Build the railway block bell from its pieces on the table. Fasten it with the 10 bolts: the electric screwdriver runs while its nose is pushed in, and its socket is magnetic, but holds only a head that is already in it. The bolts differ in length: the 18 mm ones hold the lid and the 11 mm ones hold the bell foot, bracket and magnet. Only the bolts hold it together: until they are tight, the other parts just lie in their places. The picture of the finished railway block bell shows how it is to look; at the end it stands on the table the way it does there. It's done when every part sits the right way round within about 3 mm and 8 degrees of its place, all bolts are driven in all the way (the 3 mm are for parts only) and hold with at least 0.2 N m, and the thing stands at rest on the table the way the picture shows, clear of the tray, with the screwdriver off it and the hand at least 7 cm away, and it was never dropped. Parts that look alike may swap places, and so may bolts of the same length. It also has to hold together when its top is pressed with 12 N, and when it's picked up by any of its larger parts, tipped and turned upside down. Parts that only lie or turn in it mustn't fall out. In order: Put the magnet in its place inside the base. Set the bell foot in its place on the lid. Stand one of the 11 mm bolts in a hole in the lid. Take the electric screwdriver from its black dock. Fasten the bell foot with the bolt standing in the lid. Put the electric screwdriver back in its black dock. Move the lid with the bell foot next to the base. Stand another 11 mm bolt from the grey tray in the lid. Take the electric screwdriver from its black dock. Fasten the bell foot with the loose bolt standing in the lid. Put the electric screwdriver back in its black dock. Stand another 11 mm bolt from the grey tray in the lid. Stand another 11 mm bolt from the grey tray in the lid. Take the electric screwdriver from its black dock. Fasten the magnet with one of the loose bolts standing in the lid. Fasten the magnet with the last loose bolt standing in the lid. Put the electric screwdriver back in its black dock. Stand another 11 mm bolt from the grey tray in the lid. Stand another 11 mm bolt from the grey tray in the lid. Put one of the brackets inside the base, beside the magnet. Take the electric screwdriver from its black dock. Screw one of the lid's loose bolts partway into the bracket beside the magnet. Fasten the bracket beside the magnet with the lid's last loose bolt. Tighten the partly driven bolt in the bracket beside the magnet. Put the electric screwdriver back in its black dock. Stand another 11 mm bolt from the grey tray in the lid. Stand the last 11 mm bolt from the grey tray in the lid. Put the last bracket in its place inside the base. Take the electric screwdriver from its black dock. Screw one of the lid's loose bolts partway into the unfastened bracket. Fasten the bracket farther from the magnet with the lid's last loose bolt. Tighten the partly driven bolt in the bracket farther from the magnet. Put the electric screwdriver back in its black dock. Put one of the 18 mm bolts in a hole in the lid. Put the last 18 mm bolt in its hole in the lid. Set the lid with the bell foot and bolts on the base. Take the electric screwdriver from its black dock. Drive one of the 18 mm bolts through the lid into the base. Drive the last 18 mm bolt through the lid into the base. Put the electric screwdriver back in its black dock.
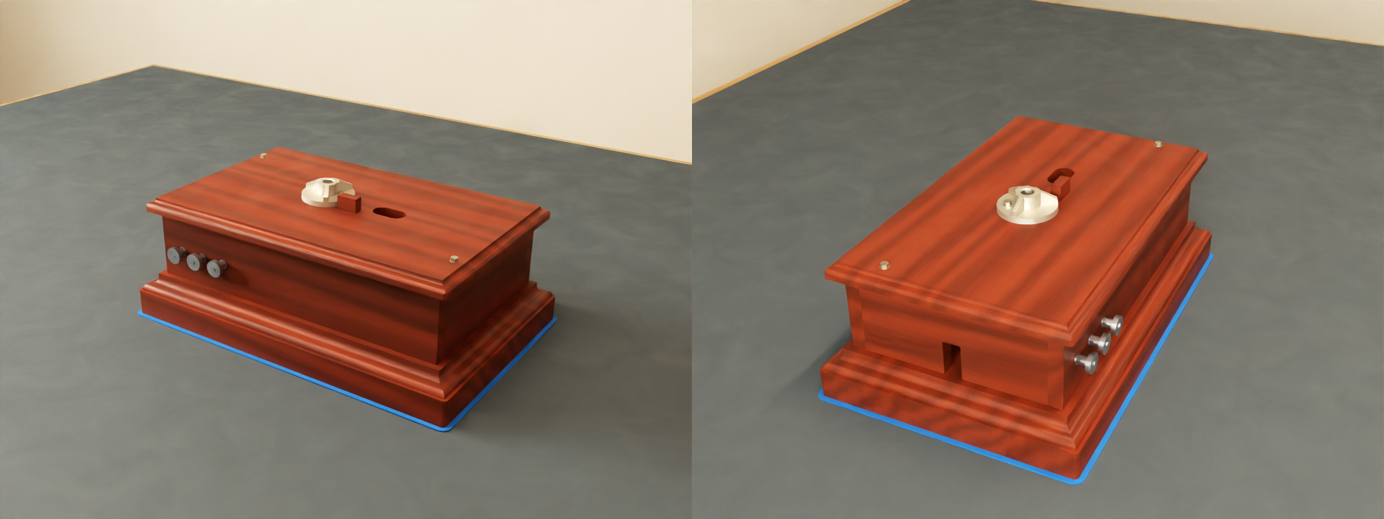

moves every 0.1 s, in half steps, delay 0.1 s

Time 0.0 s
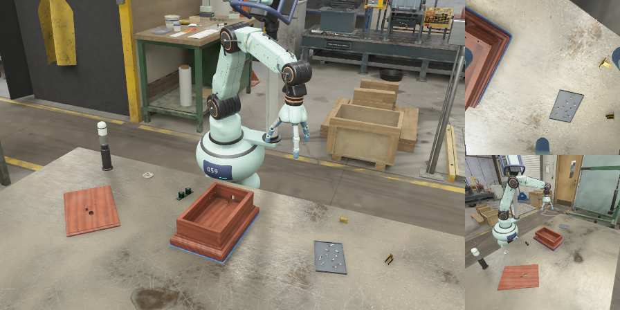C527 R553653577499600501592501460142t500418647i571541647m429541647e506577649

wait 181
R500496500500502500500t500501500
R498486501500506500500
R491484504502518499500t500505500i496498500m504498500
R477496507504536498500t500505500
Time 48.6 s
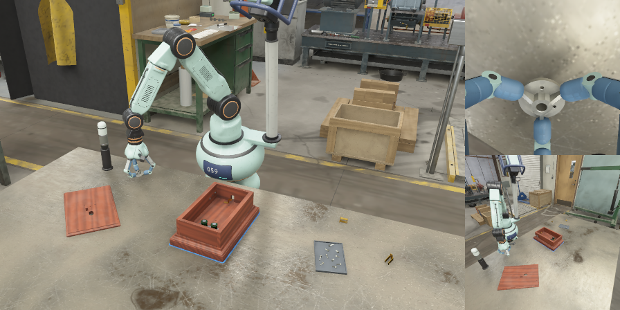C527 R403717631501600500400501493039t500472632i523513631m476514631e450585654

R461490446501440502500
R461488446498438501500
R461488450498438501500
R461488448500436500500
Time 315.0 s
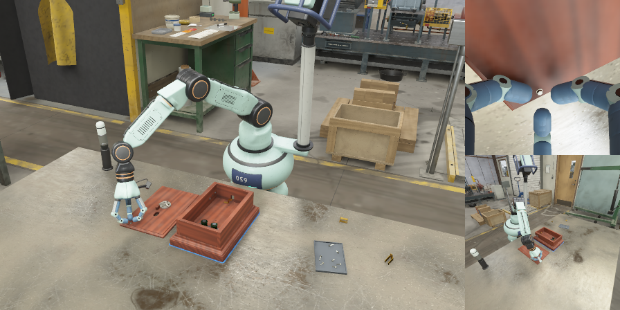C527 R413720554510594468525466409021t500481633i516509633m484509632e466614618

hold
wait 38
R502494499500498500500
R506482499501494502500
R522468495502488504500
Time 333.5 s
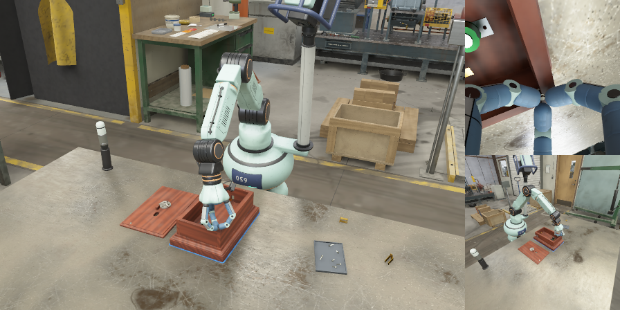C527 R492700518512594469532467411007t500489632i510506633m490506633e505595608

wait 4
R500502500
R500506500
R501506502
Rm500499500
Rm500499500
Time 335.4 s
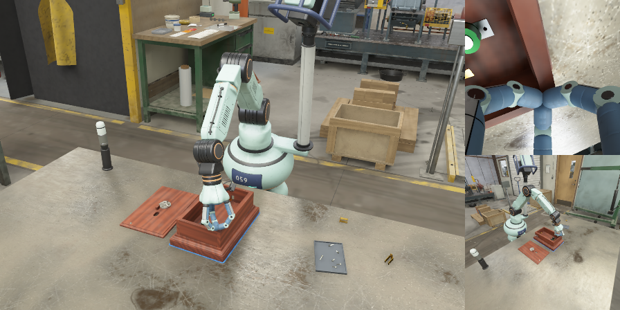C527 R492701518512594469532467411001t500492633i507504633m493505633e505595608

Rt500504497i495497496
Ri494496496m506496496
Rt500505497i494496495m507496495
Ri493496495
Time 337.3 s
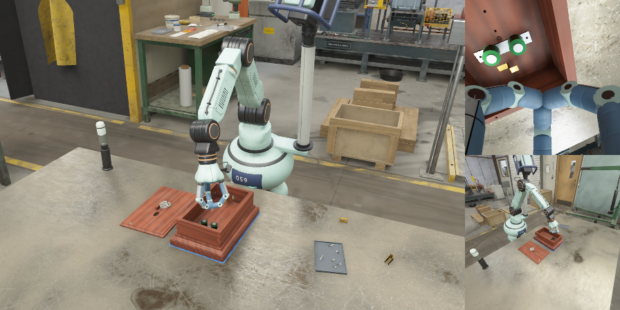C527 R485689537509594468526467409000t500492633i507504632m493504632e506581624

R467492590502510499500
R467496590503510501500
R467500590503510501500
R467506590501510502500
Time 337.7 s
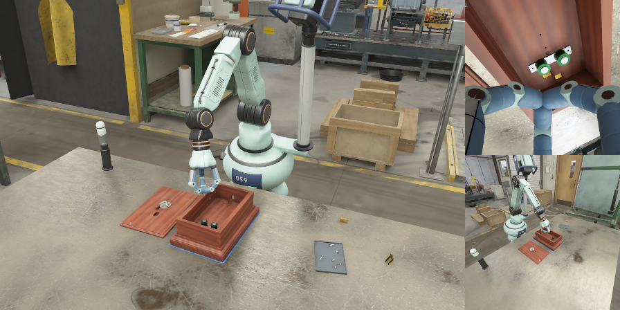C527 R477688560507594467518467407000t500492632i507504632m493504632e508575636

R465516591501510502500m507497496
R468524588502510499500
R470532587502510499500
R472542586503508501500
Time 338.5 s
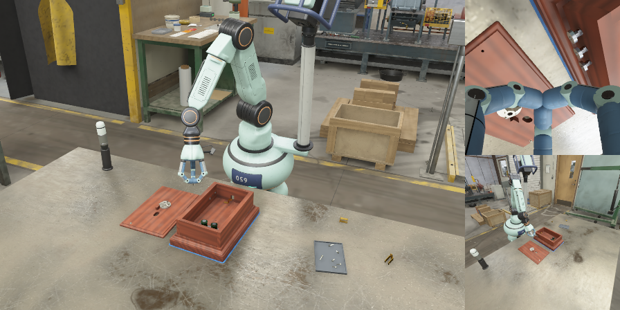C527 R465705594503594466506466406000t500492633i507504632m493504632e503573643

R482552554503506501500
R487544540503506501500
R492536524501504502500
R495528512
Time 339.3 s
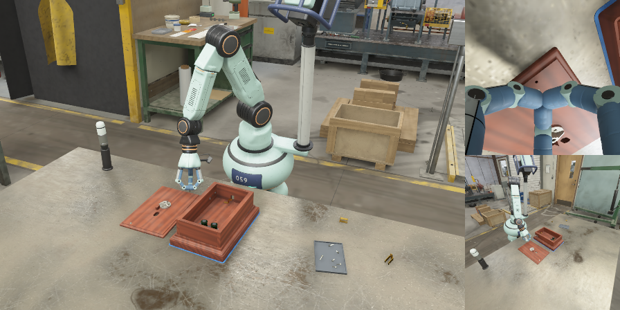C527 R462717604501594466502466406000t500492633i507504632m494504632e493578639

hold
R500500500
hold
Rt500505495
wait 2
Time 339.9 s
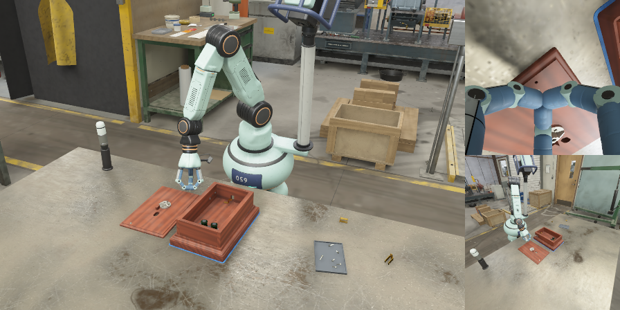C527 R462717604500594466501466406000t500492632i507504632m494504632e493578639

hold
hold
R501504502t500505497i494497495m506496495
R501508502499498498500
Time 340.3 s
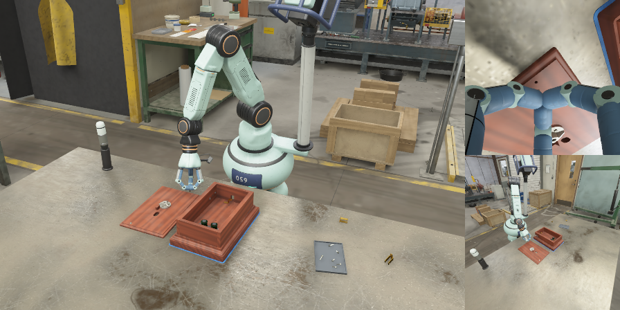C527 R462717604500594466501466406000t500492632i507504632m494504632e493578639

R501510502
R501508502
hold
R500502500
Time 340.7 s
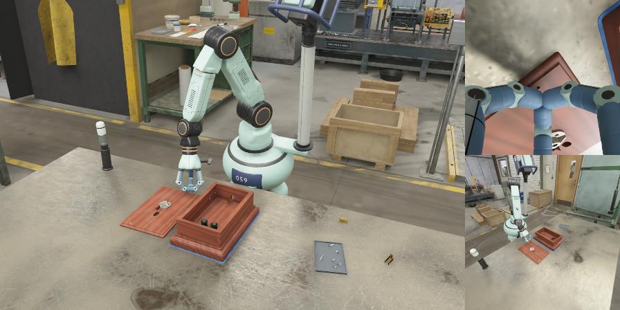C527 R462719604501594466502466406000t500492633i507504632m494504632e491579638

R500502500
hold
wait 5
R502502499
R502504499
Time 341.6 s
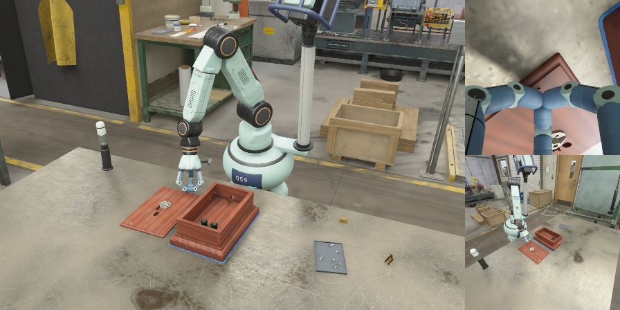C527 R462719604501594466502466406000t500492633i507504632m494504632e491580638

R500506500
hold
R500502500
R500502500
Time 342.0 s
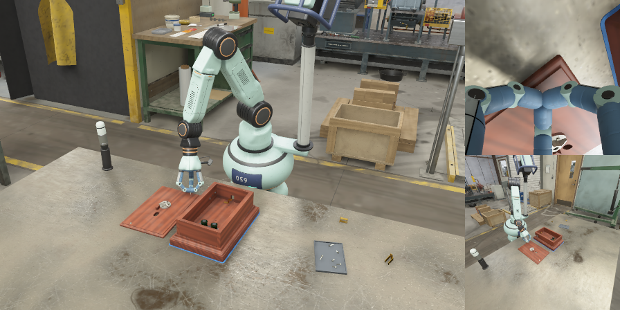C527 R462720604501594466502466406000t500492633i507504632m494504632e490580637

R500504500
hold
R500502500
hold
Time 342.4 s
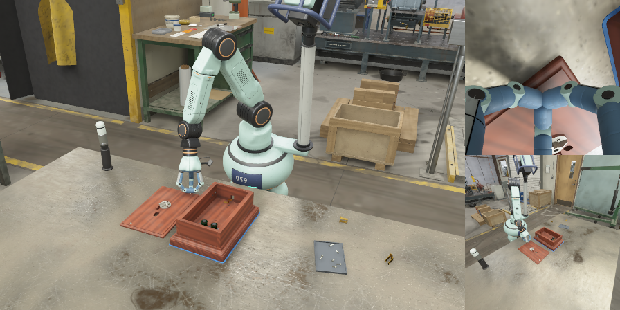C527 R462721604501594466502466406000t500492633i507504632m494504632e490580637

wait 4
Rt500504497i494497496
Rt500502498i497499498m503498498
Rt500499500i501500500m499500500
Rt500497500i502501500m498501500
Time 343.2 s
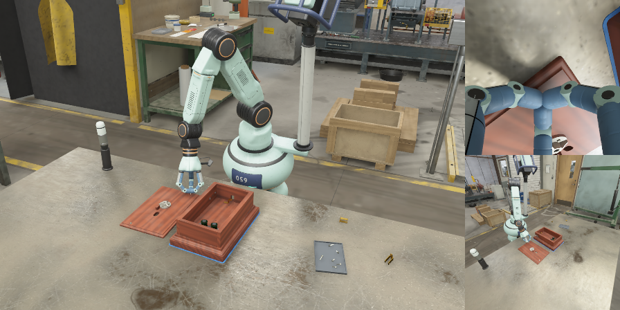C527 R462721604501594466502466406000t500492633i507504632m493504632e490581637

Rt500495500i504503500m496503500
Rt500495500i504503500m495503500
hold
Ri502501501
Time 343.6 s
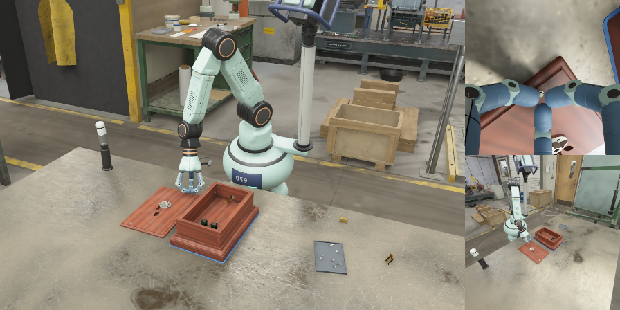C527 R462721604501594466502466406011t500486633i511506632m489507632e490581637

Rt500498500i503501501m498501501
R500498500t500496500i504502500m496502500
R502494499t500496500i504502500
hold
R501498502
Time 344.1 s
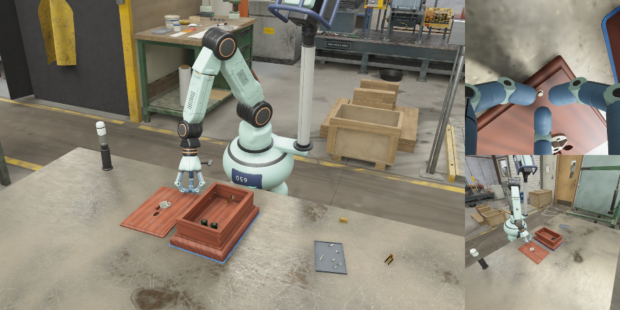C527 R462720604501594466502465406019t500482633i515508632m485509632e491580637

hold
R500500500
hold
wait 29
R500496500
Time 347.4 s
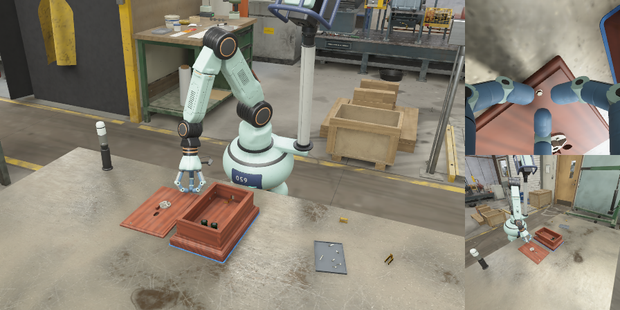C527 R462720604501594466502466406020t500482633i515509633m485509632e491580637

R500486500
R498472501
R498454501
R498444501
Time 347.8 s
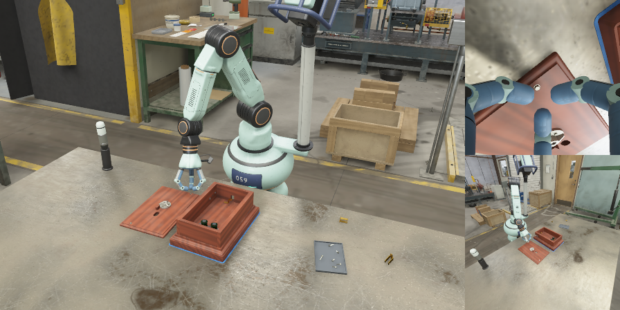C527 R462714604501594466502466406020t500482633i515509633m484509632e496576641

R500448500
R500456500
R500468500
R502480499
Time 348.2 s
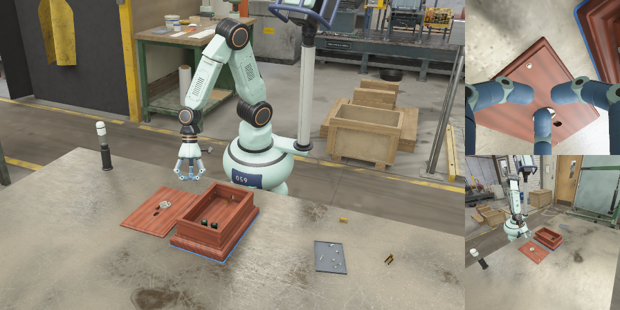C527 R462705604501594466502466406020t500482633i515509633m484509632e504572647

R502490499
hold
hold
hold
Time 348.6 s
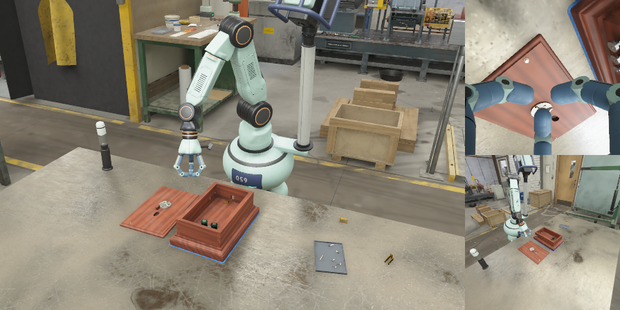C527 R463703604501594466502466406020t500482633i516509633m484509632e505571647

hold
Rt500499501i501501501m499500501
Rt500491507i508505507m492504507
Rt500476514i526515516m474515516
Rt500452515i543525515m457525515
Rt500449508i543525508m457525508
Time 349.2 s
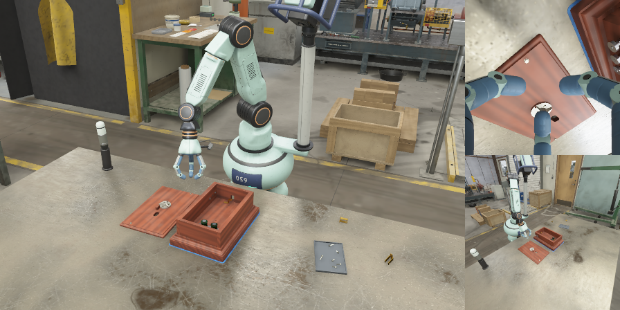C527 R463703604502594466502466406071t500458647i538522648m462522648e505571647

Ri533519499m467519499
Rt500480496
hold
hold
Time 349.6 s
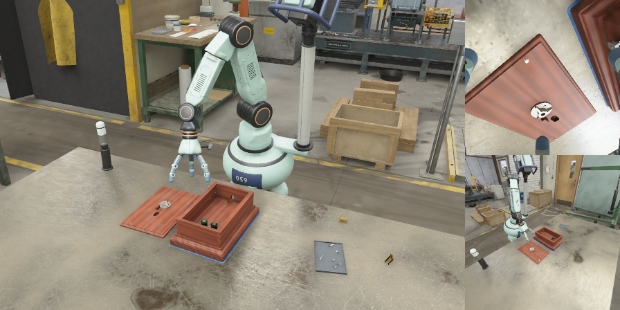C527 R463703604502594466502466406142t500419647i570540647m430540647e505571647

Rt500498500
hold
Rt500501501i499500500m501500500
R496490502t500502500
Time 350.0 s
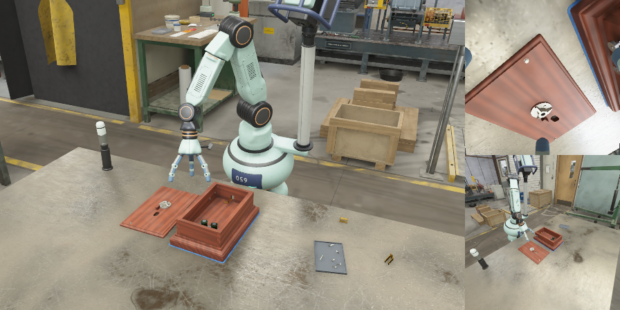C527 R463703604502594466502466406142t500418647i571541647m429541647e505571647

R491476504t500503500i498499500m502499500
R473464513503498501500t500504500i497498500m504498500
R450460525507498501500t500507500i495497500m505497500
R430460535507498501500t500509500i495497500m505497500
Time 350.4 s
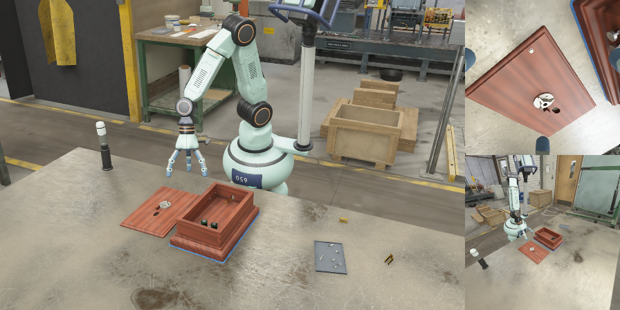C527 R456695608501595468503468405138t500423647i567539647m434539647e507570650

R420462540507498501500t500506502i492495503m508495503
R415464545509498500500t500512502i483490503m518489503
R413464546509498500500t500519502i473485502m527484502
R415466545510498502500i476486501m523486501
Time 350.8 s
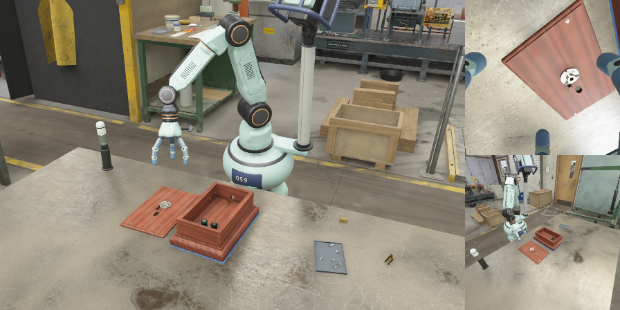C527 R438687618502596474504474404102t500438649i550529650m451528650e502571651

R417464544510498502500t500517499i479488497m521488497
R417464544510498502500t500517496i483490493m517490493
R414464548510498502500t500527492i477486488m524487488
R412466549510498502500i484490492m516491492
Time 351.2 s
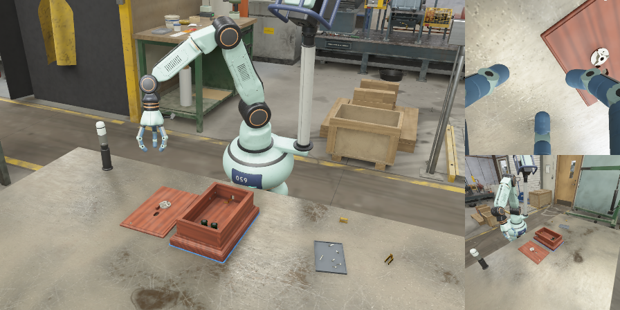C527 R420679628502598481506481402046t500462646i524514644m476514644e493574652

R415466549510498502500t500499501i510506503m490506503
R419468548508498503500i516510506
R418468546508498503500
R416466547510498502500
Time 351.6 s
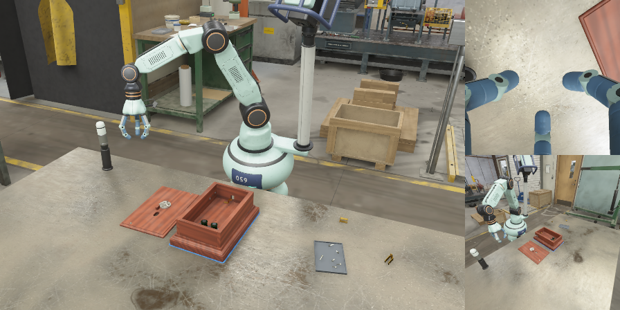C527 R401671639501599487508487401058t500462646i531518646m469518647e481579654

R415466545510498502500
R415466545510496502500
R416466547507496501500
R417468544507498501500
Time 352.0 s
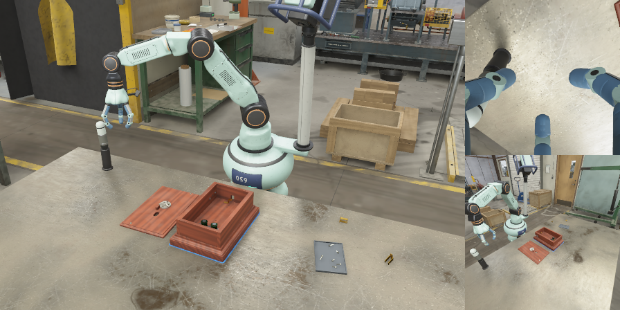C527 R382663650501600494511494401062t500461647i533520647m467519647e467588658

R425474538507498501500
R433480531505500502500
R444486526505500502500
R461496520
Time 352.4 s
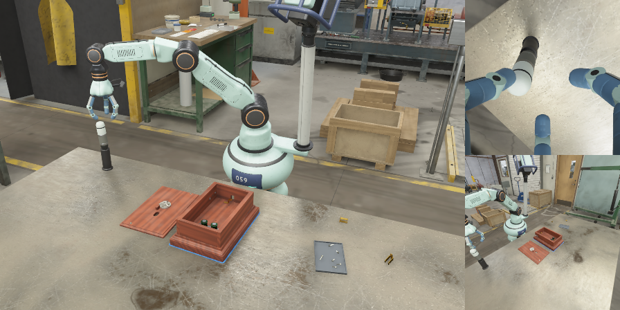C527 R367658659501600499511499401062t500461647i533520647m467520647e453601662

R475506513503498501500
R486506507
hold
hold
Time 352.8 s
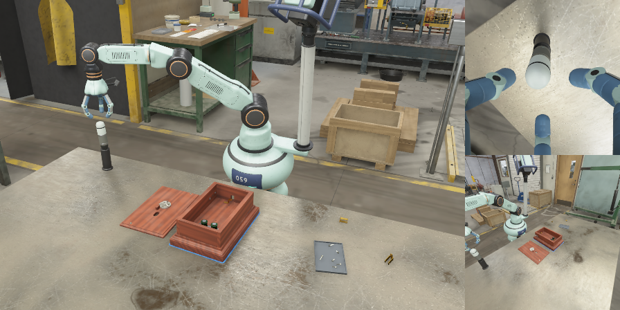C527 R364659660501600500512500401062t500461647i533520647m467520647e450606663

hold
hold
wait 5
R496506502
R490516503498500496500
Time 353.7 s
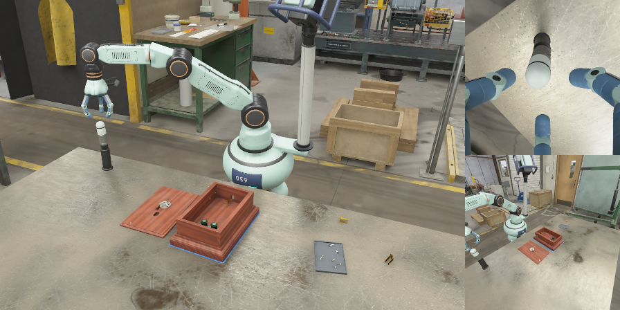C527 R364660660501600500512500401062t500461647i533520647m467520647e449606663

R486534503497500495500
R486552503496500493500
R492562502496500496500
R498570501
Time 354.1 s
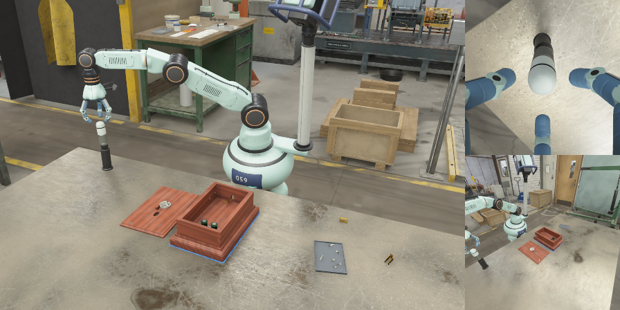C527 R361668661505600498512497401062t500461647i533520647m467520647e445614665

R504572498499500498500
R505568497
R504560498
R502548499
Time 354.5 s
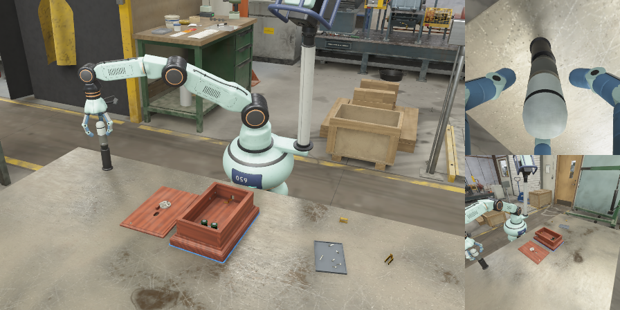C527 R362684660506600497512496401062t500461647i533520647m467520647e445614663

R502538499
R502526499
R502514499
hold
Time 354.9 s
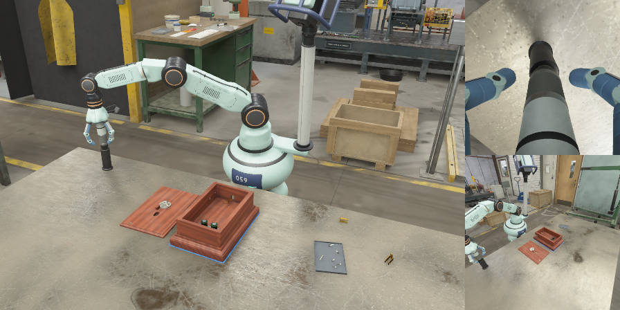C527 R362691660506600497512496401062t500461647i533520647m467520647e444615663

hold
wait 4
R500502500
R500504500
R500504500
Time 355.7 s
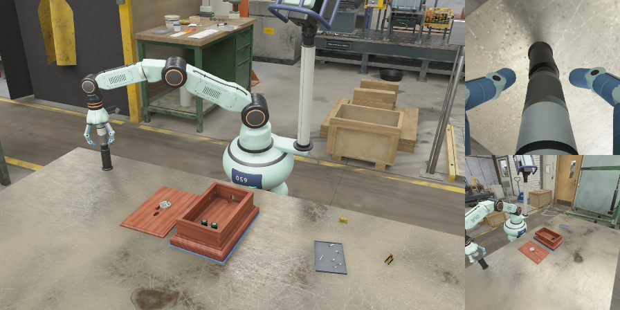C527 R362692660506600497512496401062t500461647i533520647m467520647e444615663

R500504500
R500504500t500501500i499499500m501499500
R500504500t500503499i496498499m504497499
Rt500511497i487492496m514492496
Rt500519494i477486491m524486491
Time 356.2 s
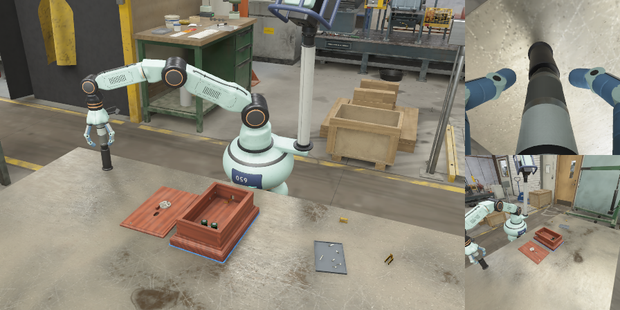C527 R362692660506600497512496401057t500463646i531518646m469518646e444615663

Rt500523492i473484488m527485487
Rt500495503i506503503m492505503
Rt500489505i508505504m485509506
Rt500487505i509505504m483510506
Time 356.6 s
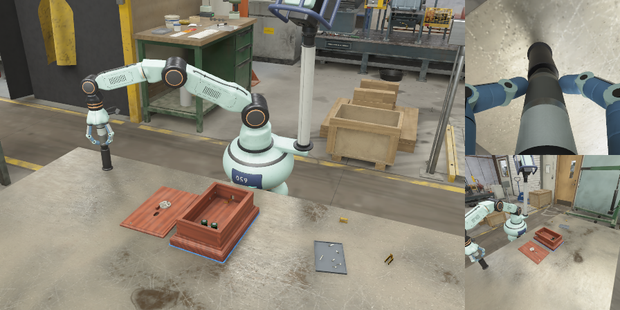C527 R363692660506600497512496401036t500473644i524514645m481511643e444615663

Rt500494501i505503501m492504502
R500504500t500499500i501500500m499501500
Rt500504499i497498499m502499499
Rt500506499i495497499m505497499
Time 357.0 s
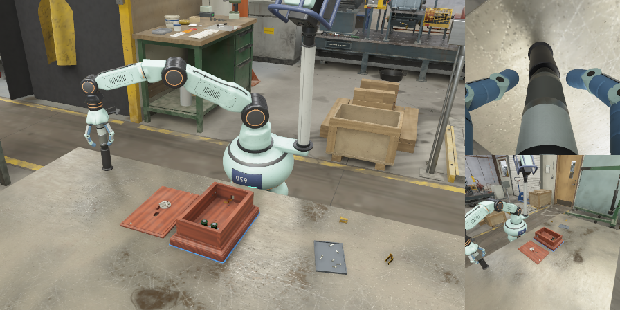C527 R362692660506600497512496401054t500465647i530517647m469518647e444615663

Rm505497500
Rt500501500i498499500m501499500
Rt500506499i492495498m507496498
R500502500t500512496i485491494m514492494
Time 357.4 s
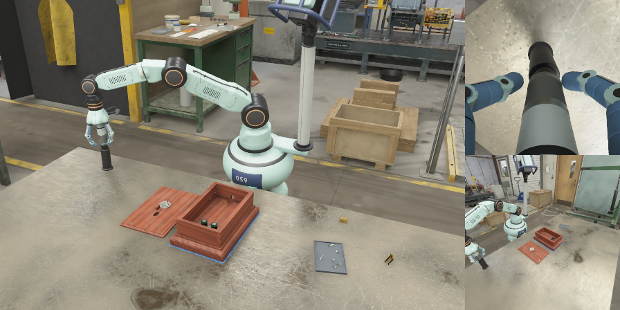C527 R362692660506600497512496401044t500470646i526515647m473515646e444615663

Rt500520492i476486488m523487489
Rt500519492i474485485m522487488
Rt500514493i477486487m513492493
R498504501t500513494i479487488m511494494
Rt500511495i481488490m510494495
Rm509495496
Rt500510496i482488491
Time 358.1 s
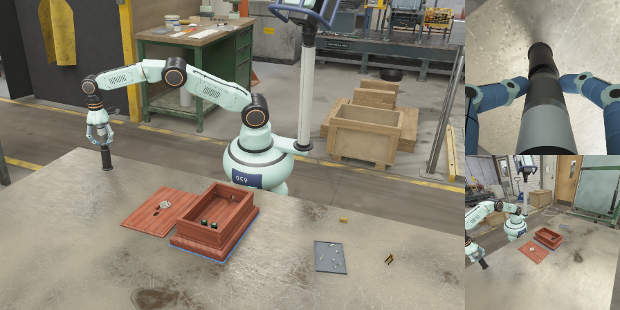C527 R363692660506600497512496401029t500477644i523513646m484510642e444615663

Rt500515493i476485486m514492492
Ri475484485m516491491
Rt500516492
hold
hold
Rt500516493i475483485
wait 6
R497500499
R497490499
R497476499501500502500m515492492
R500452500
R503434501i476483485m516492491
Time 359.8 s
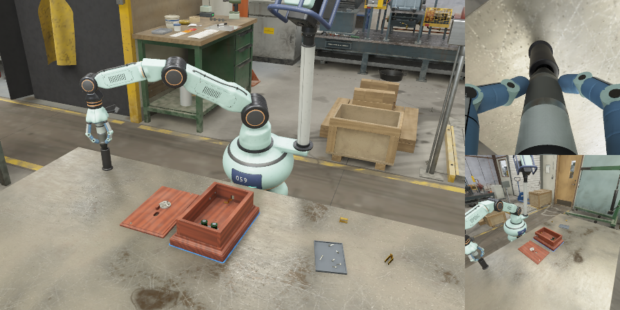C527 R362687660506600497512497401029t500477645i522513646m484509643e445614663

R502422504
R500414504
R500412500
R506418495
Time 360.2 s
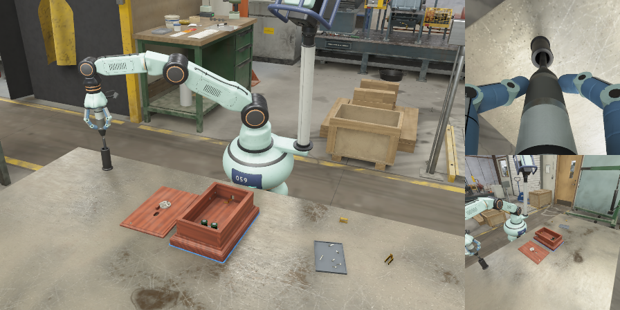C527 R362669660505600497512497401029t500477645i522513646m484509643e446612664

R534446478500492500500
R565474460500484500500
R585492451501482502500
R591504450499482503500
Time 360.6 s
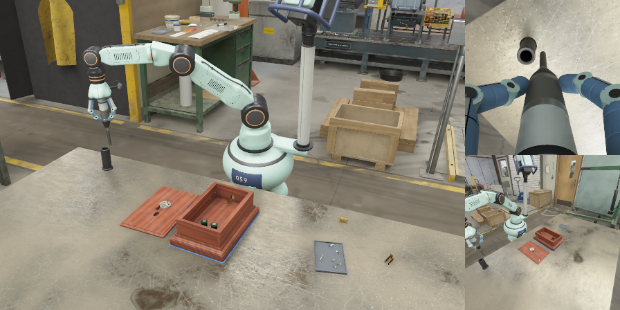C527 R374662653505600498521497402029t500477645i522513646m484509643e458596659

R588510451498482501500
R584512449500482500500
R584514449503480501500i476482485
R583514451501480502500
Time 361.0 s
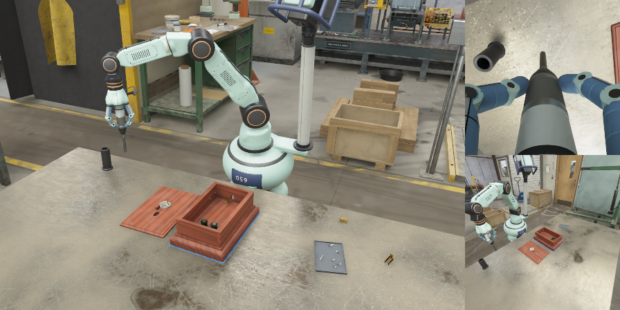C527 R393665642503600499535498406029t500477645i523513646m484509643e476583653

R583516451500480500500
R586516452500480500500i476483485
R584518453500480500500
R586520452500480500500
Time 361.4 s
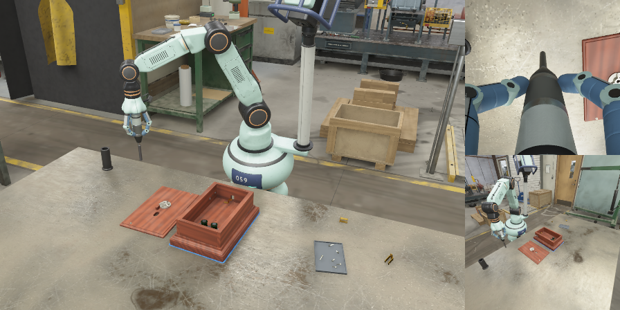C527 R412670631502600499549498413029t500477645i523513646m484509643e490576650

R586516452500480500500
R587514450500480500500
R588512451501480502500
R588512451500480500500
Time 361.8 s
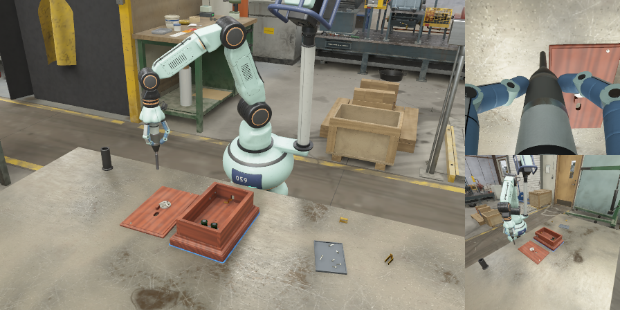C527 R431674620501600500562500422029t500477645i523512646m484509643e502571649

R587512450500480500500
R586516448500482500500
R580516451500484500500
R572516457500486500500t501517492
